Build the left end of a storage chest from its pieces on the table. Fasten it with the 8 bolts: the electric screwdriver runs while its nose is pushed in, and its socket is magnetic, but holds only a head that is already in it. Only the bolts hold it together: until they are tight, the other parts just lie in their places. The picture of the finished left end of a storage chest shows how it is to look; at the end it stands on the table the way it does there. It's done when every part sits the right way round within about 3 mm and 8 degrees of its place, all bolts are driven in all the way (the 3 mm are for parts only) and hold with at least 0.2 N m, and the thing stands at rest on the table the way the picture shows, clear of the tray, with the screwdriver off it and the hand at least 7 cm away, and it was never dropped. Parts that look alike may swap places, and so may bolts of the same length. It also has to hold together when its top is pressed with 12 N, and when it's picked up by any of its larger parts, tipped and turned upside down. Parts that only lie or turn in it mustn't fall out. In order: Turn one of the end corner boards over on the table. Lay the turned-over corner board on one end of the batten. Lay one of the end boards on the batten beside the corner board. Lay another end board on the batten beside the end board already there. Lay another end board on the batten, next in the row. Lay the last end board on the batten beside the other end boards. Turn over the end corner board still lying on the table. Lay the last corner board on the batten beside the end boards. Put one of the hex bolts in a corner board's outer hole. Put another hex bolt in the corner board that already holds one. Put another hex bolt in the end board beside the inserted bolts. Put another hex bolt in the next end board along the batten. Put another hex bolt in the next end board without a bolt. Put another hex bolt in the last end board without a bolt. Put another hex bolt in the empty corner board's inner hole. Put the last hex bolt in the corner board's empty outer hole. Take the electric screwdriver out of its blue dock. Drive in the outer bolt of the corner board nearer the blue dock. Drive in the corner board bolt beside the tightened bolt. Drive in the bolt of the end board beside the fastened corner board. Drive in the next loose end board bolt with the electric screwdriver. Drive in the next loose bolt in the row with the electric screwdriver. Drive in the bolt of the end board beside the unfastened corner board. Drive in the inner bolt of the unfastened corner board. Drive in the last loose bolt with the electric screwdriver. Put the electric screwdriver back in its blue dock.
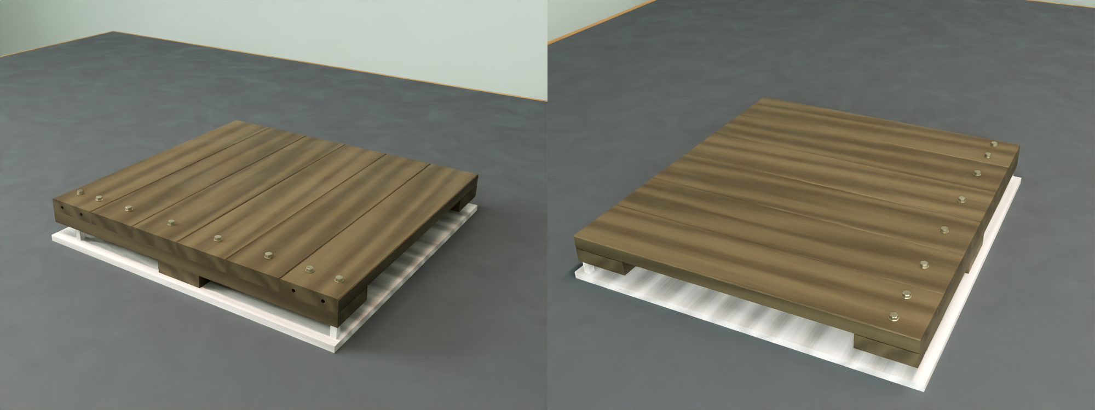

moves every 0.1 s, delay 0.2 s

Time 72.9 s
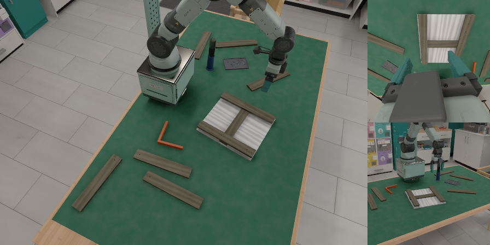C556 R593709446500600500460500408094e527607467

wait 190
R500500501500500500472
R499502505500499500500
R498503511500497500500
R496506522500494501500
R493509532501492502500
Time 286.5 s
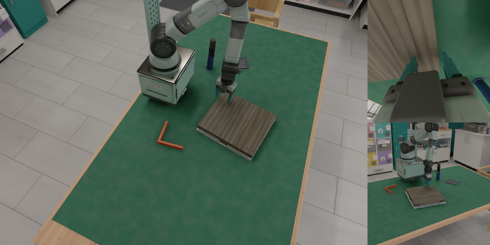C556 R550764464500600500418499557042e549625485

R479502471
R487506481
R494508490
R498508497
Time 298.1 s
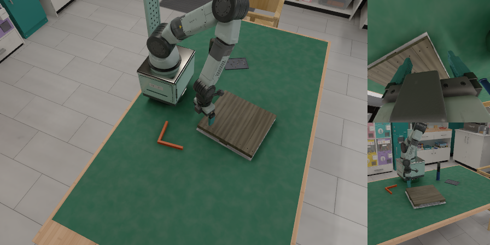C556 R522757429508599508442498582094e537624448

R458496477501516498500
R459495481500515498500
R461495486500514498500
R468496491499511499500
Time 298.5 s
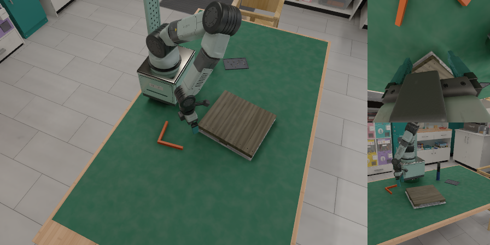C556 R502755418515599506466499594094e527625433

R479497495499507500500
R489498498500504500500
hold
hold
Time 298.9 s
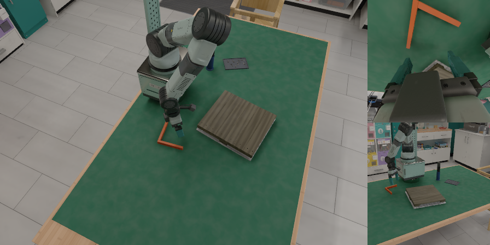C556 R492753415517598504477500597094e521625428

hold
hold
hold
hold
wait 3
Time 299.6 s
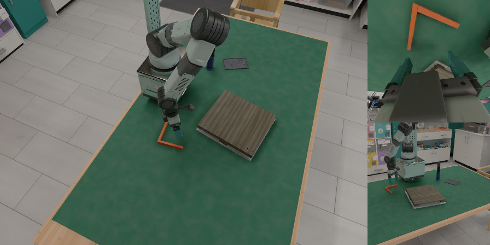C556 R492753415517598504478500597094e521625428

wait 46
R500495499
R500489499
R508481502500495499500
R519475506501489498500
R533483512503482497500
R544496518504477496500
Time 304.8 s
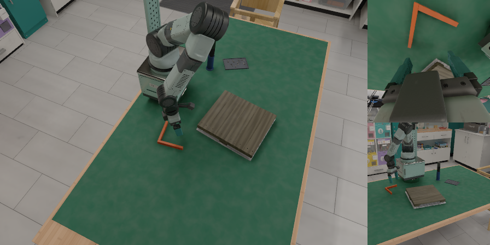C556 R495748416518598505473500596094e520618435

R547504523504474496500e521502519
R545504527504473497500
R541504532504475498500
R538504536503476498500
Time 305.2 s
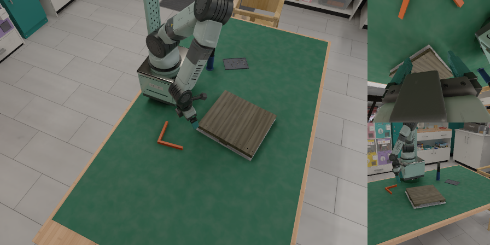C556 R513746424519597517442497581094e527616445

R535504541502478498500
R532503545502479499500
R529503545501481500500
R527503546500481500500e512498535
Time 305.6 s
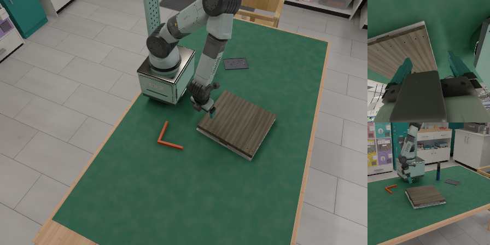C556 R530747442512596527416496554094e533616456

R525503546500482500500
R523503546500483500500
R522503548500483499500
R520503548500484499500
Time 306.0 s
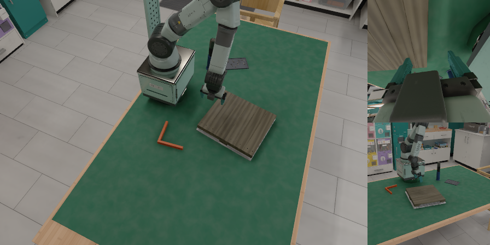C556 R540749462504596529405495529094e538615470

R520503548499484500500
R520504547499485500500
R520504547499485499500e503504537
R520503549499484499500
